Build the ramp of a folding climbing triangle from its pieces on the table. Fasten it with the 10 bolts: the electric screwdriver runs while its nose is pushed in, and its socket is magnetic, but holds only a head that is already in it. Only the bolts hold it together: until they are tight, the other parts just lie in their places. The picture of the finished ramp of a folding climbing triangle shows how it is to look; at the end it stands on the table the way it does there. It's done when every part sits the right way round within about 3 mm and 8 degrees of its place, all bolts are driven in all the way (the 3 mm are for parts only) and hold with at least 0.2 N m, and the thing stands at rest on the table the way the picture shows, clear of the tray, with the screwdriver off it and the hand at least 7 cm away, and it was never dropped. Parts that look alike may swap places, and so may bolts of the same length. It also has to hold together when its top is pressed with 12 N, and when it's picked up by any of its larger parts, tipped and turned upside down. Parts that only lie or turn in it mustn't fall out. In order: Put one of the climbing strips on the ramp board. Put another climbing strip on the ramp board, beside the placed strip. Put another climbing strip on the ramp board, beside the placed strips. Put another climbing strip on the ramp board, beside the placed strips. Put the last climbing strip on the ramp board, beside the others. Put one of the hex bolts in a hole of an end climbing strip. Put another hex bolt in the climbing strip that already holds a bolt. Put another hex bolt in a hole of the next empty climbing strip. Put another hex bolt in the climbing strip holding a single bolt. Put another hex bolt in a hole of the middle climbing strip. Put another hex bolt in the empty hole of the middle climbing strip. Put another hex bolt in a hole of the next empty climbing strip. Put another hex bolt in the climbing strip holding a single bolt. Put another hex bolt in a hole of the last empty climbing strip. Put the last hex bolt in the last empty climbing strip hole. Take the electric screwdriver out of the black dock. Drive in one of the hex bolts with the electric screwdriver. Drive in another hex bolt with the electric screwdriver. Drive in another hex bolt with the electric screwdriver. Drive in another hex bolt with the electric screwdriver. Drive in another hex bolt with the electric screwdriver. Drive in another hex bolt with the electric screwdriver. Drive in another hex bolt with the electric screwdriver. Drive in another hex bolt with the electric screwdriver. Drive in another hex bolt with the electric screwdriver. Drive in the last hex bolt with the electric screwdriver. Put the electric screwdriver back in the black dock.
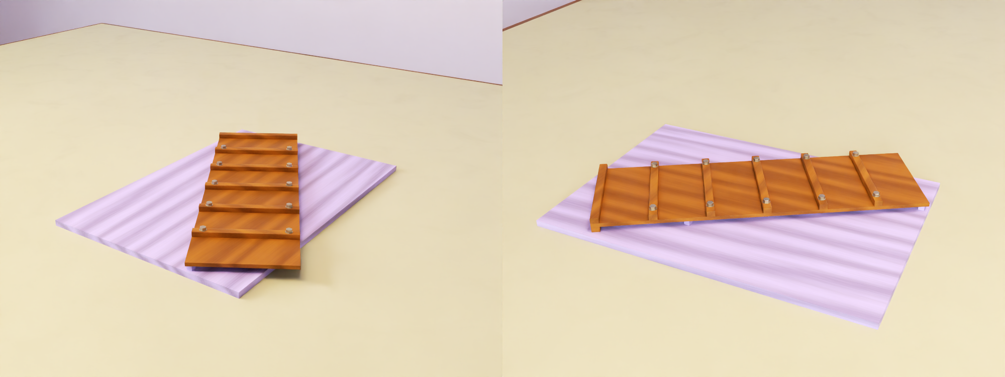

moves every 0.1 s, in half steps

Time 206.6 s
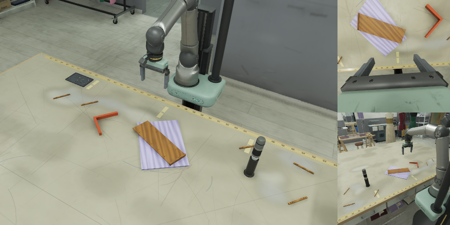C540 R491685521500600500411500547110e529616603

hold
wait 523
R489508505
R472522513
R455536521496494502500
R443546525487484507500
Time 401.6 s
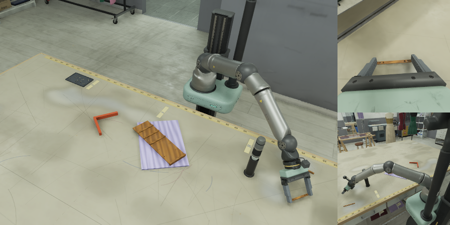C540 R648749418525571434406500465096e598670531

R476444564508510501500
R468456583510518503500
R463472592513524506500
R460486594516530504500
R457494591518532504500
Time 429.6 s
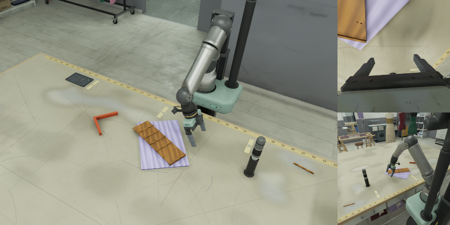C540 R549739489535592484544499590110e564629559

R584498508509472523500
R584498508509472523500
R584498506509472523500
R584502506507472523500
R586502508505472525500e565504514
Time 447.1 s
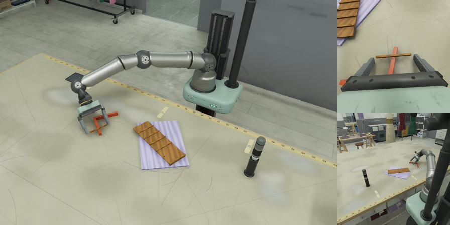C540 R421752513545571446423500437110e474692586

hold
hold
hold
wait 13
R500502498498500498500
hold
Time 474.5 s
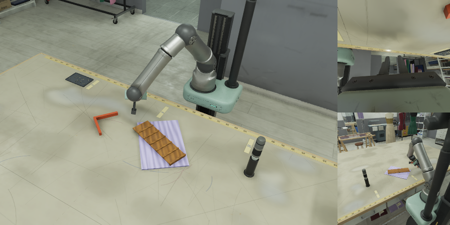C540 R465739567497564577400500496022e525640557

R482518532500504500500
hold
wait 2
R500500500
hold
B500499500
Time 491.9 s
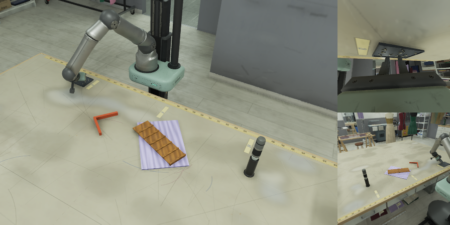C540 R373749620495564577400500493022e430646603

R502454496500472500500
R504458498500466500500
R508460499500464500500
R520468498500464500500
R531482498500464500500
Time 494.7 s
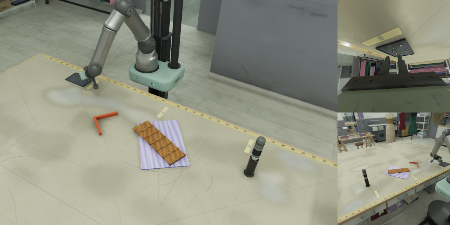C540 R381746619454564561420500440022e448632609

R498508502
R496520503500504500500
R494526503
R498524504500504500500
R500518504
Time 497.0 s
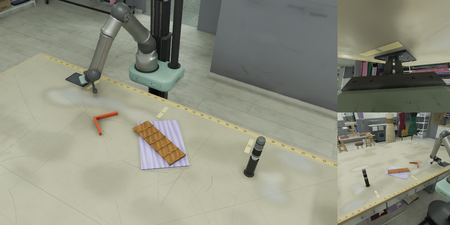C540 R380754619456564563418500442006e445637604

hold
hold
hold
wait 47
R502486498
R505460495
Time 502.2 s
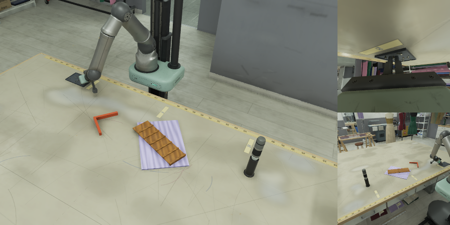C540 R381751619456564563418500442006e445636605

R517440480496500498500
R536438456495500495500
R552450440491500493500
R559468429485500488500
R564482423484500486500
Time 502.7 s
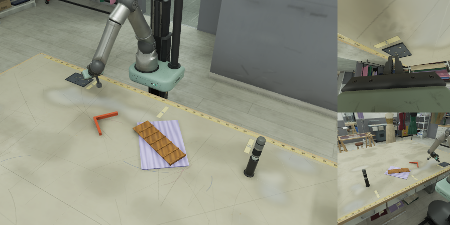C540 R393738604460573556419500442006e453627615

R566490417484500486500
R566496417482500486500
R566500417480500485500
R568504418480500485500
R568504418482500486500
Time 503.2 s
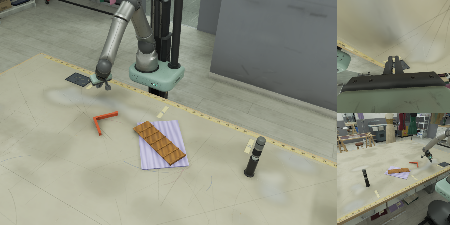C540 R412738582471586542419501441006e457625616

R568502420482500486500
R566500423482498486500
R566498423480498485500
R568498420480500485500
R568498420482500486500
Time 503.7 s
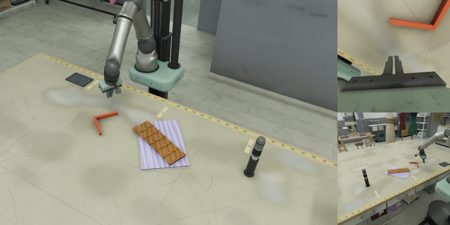C540 R431737560483595525420501440006e459626614

R568498422482500484500
R566498423482500484500
R564498421482498486500
R566500419480498485500
R568500422480500485500
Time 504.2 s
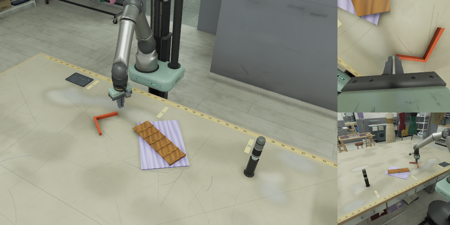C540 R449737538496600508420502439006e460629609

R568502422482500484500
R568502422482498484500
R566502419482498486500
R568500420482500486500
R568502420482500484500
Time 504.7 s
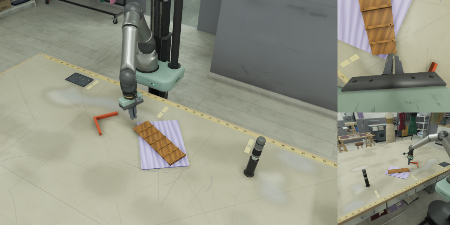C540 R468737516511599492421503439006e461634601

R566502419480498483500
R564502419480498485500
R564500421482500486500
R566502421482500484500
R566502419480498483500
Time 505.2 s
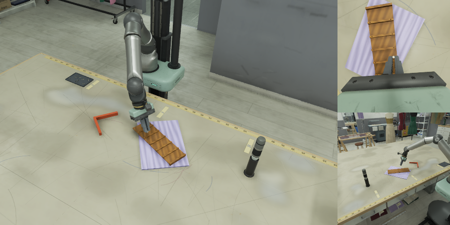C540 R486737494525594475422504437006e462644591

R566504419482498486500
R566508419483500488500
R564518423487500490500
R557528432491500493500
R540538450495500495500
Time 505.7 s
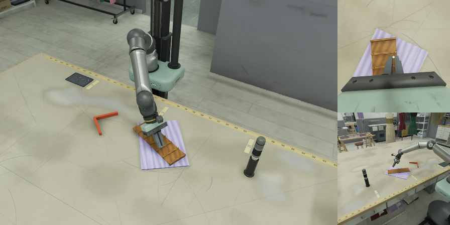C540 R503742474534587465423505436006e467659579

R521542474
R507530491
R502514498
hold
hold
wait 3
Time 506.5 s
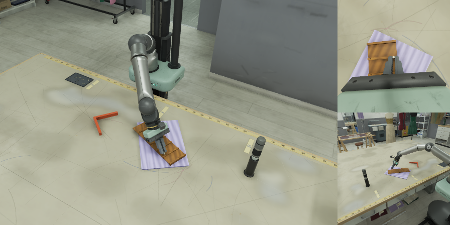C540 R505747472535587464423504436006e468665576

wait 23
R500502498
R502506496
R502510498
R500510498
R498508500
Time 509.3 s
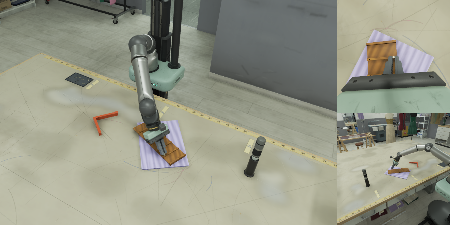C540 R505749471535587464423504436006e468666575

hold
R500504500
R500504500
R500506502
hold
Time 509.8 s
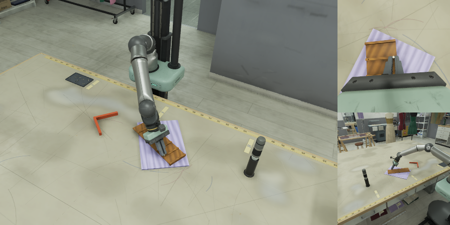C540 R505750471535587464423505436006e468667575

R500500500
hold
hold
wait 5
R500502500
R500504498
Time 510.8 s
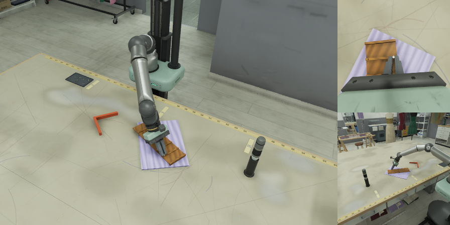C540 R505750471535587464423504436006e468667575

R500506498
hold
R500502500500500500515
R500502500500500500507
hold
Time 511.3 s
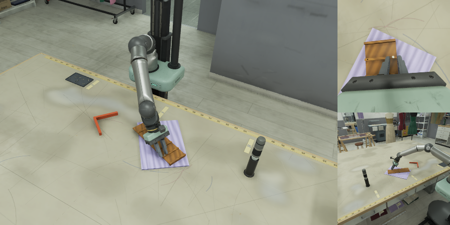C540 R505751471535587465423505436021e468667575

R500500500
hold
hold
hold
hold
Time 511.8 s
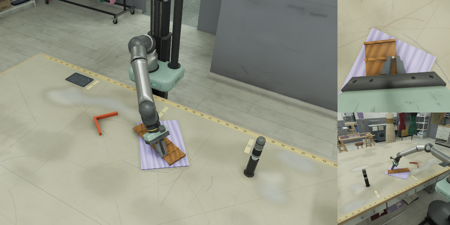C540 R505751471535587465423505436013e468667575

hold
hold
hold
hold
hold
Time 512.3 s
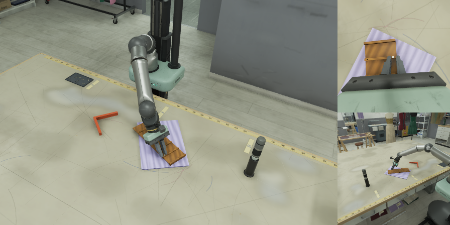C540 R505751471535587465423505436013e468667575

hold
hold
hold
hold
hold
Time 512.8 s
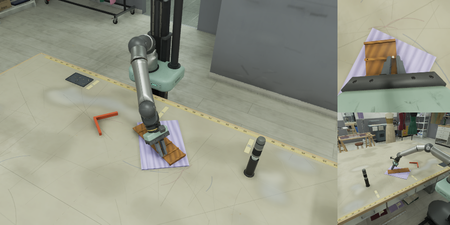C540 R505751471535587465423505436013e468667575

hold
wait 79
R498494502
R493472509
R481452522500502502509
R460454544503508504500
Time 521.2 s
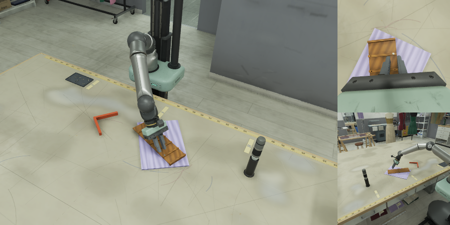C540 R502744475533587464422504437022e467662577

R442466563507514505500
R433480574511522507500e496424552
R432490576515528510500
R439498573517530510500
R439500571517530508500
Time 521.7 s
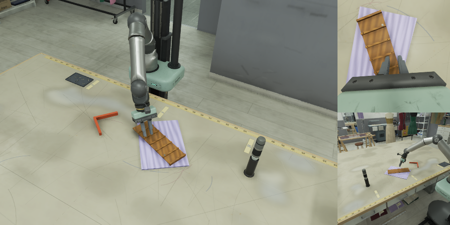C540 R485741495518593469409504458022e466643591

R439498571519532508500
R437496571519532508500
R437498573519532506500
R437498575520532504500
R439498573520532504500
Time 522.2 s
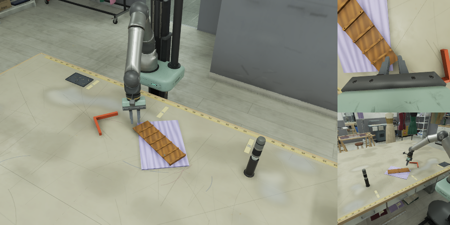C540 R467740515505598482401503488022e468634601

R441498573522532503500
R441500571522532501500
R439502571520532500500
R441502569520532498500
R441500569520532498500
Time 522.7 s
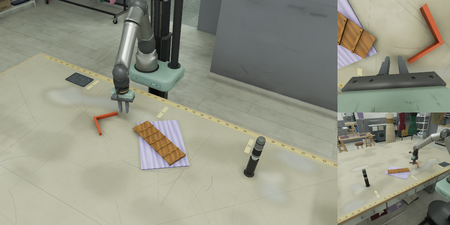C540 R451740534503600500402503519022e466629607

R437502569521532496500
R437502569519532494500
R437502569519532494500
R437498571519530494500
R437498571517530492500
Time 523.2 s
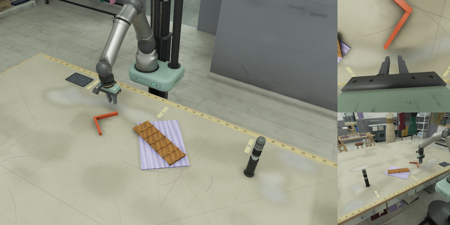C540 R433740554510598515412502548022e460628610

R437498573517532490500
R437498571517532490500e471506503
R435498569516532488500
R436496567516532488500
R436496567516530486500
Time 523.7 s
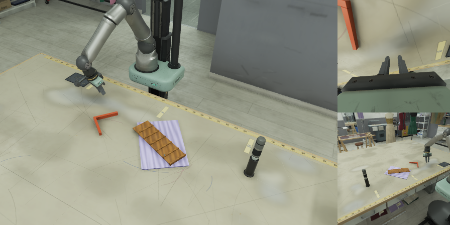C540 R416739573527593524431501573022e451629611

R437498569514530486500
R435500569512532485500
R435500569512532485500
R435500569510532483500
R435498569510532483500
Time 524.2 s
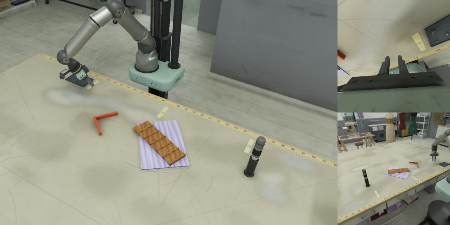C540 R398738592548585522456501590022e436634613

R435498571508530483500
R437500569506530483500
R437500571506532483500
R435498571506532481500
R431498570504532480500
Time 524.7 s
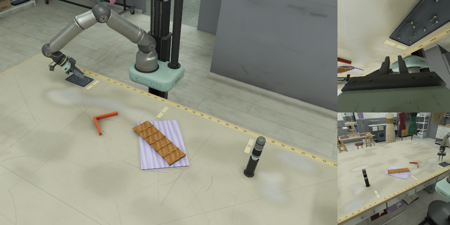C540 R380738611567573510485500599022e417644618

R431502570502530482500
R435506569500528484500
R438514567500522486500
R444524564501514490500
R462536544500506496500e462550518
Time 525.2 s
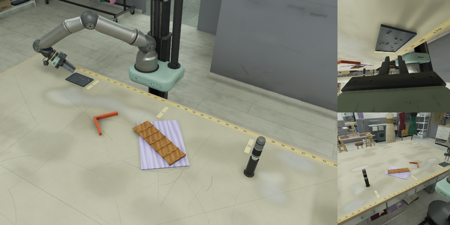C540 R363742629577564496506500600022e398659629

R479538522
R491524507500500500500
hold
hold
hold
hold
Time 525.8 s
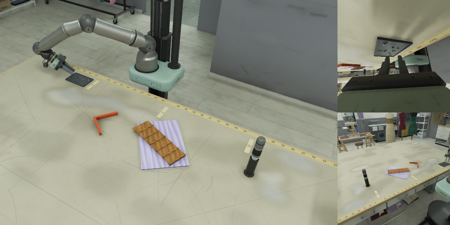C540 R361746631577564495506500600022e395664630

hold
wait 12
R504506498500502500489
R508518499500504500500
R508524499500506500500
R506524499
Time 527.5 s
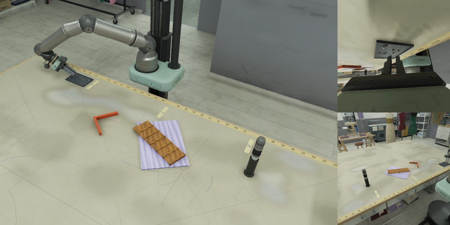C540 R362749630577564493509500600011e395665629

R504522500500502500500
R502518500
R500510500
R500504500500494500500
R500500498500492500500
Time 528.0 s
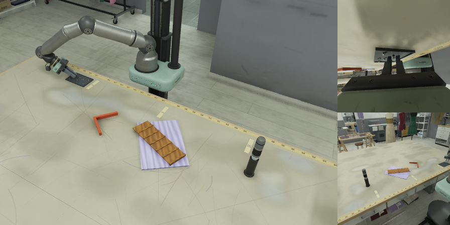C540 R363753631577564494508500600011e394667629

R500500498500492500500
R500502500500492500500
R500506500
R500506500
R500506500
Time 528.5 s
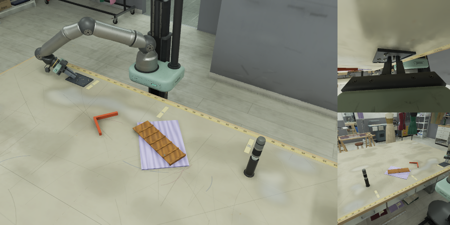C540 R363754630577564498503500600011e394667628

hold
hold
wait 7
R500504500500500502489
hold
hold
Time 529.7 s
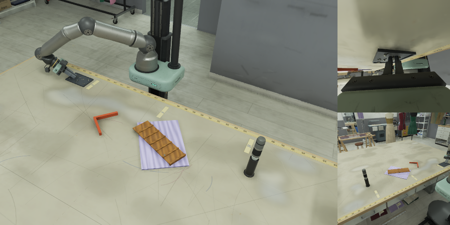C540 R363754630577564498503500600006e394667628

hold
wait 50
R502500500
R504476497
R509448491
R527436473502494504500
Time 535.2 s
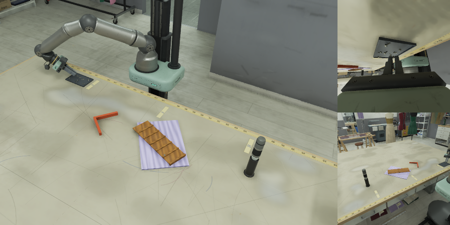C540 R364747629576565498503500600006e396663628

R548442453501486506500
R564456437499478512500
R571472432498474516500
R573484430498470518500
R573492430498468518500
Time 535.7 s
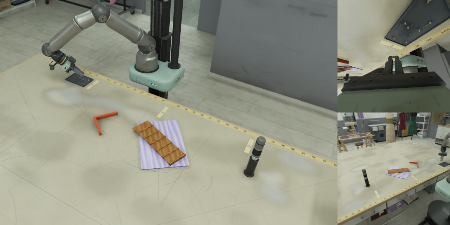C540 R383738611565575514479500598006e416645619

R573496430496468520500
R573498432494468519500
R572498434492468517500e577462483
R572500434492468517500
R572500434490468517500
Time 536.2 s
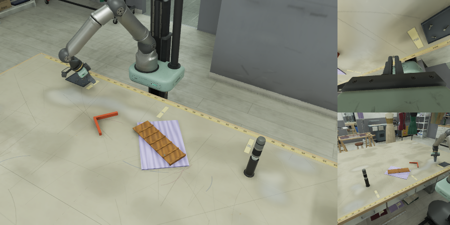C540 R403737593544586526450500587006e438633614

R570498434488470517500
R571498432488470515500
R571498432488468515500
R571498432486468514500
R571498432484468512500
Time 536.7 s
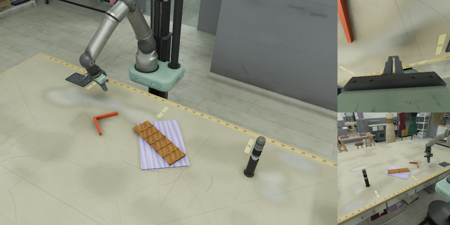C540 R423737574523594525426500568006e453627615

R571502430484468512500
R571504430484468512500
R573502432483468510500
R572500436481468508500
R572498438481468508500
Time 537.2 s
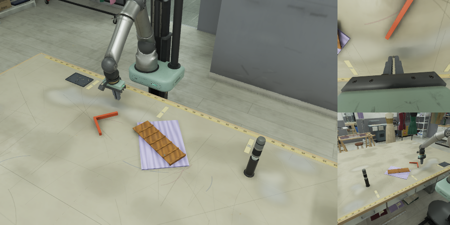C540 R443737556508599514409501542006e463625615

R572496438481468508500
R572498436481468506500
R572500436481470504500
R572502436479468504500
R570502436479468504500
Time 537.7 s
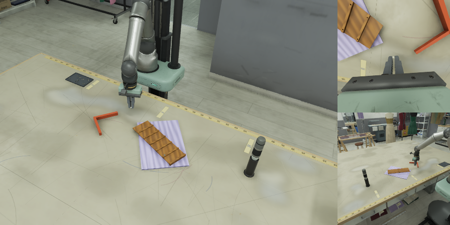C540 R463737538501600497401501512006e470625613

R568500434480468502500
R568502434480468500500
R568502436480468498500
R570502436480468498500
R570500436480468496500
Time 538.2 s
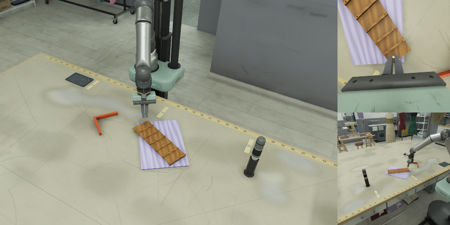C540 R482738520505598480402501481006e474629607

R570502434481468494500
R568502434481468494500
R570500436481468492500
R570500436481468490500
R568502434481470490500
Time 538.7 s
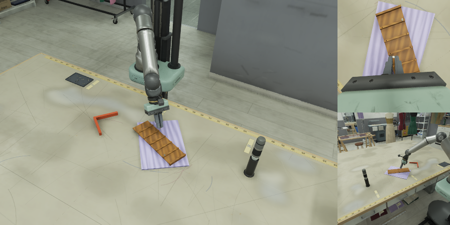C540 R502738502521592467413502451006e473636598

R571504432483472490500
R571508430485474490500
R566522433491480493500
R557534442495488495500
R537540462
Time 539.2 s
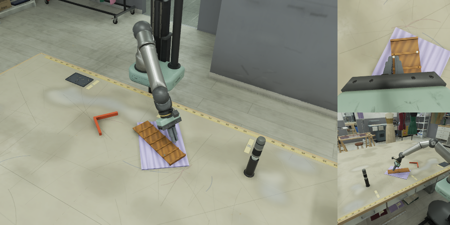C540 R519744485533587464423502436006e473651584

R516538482
R505524495498500500500
hold
hold
hold
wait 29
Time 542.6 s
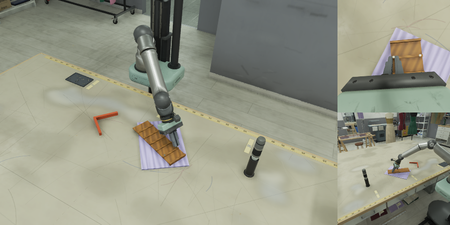C540 R521748484533587463423502436006e475655581

R500504500
R500506500
R500508500
R500506500
R500506500
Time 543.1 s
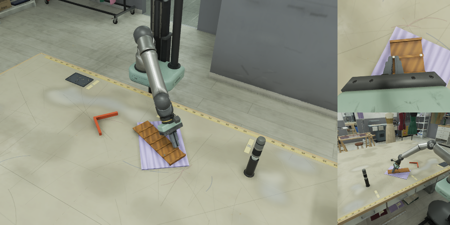C540 R521749484533587463423502436006e475656581

R500504500
R500504500
R500506500
hold
hold
